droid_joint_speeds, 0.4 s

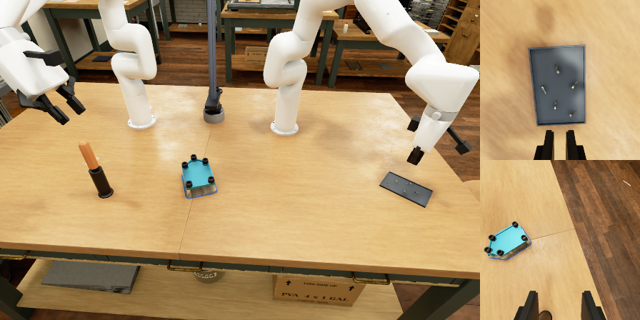R joints -10 0 5 102 36 74 -88, 576 -242 1120, 15 55 -82, 96 -26 0, 40. L joints -33 14 -16 115 5 51 -3, 401 712 898, 0 0 -100, 75 -67 0, 11. Camera 1093 190 1427, -76 -5 -64, -7 100 1

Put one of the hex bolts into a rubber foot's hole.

[0.00, 0.00, 0.00, 0.00, 0.00, 0.00, 0.00, 0.55, 0.06, 0.10, -0.05, -0.01, -0.11, -0.12, 0.30, 0.88]
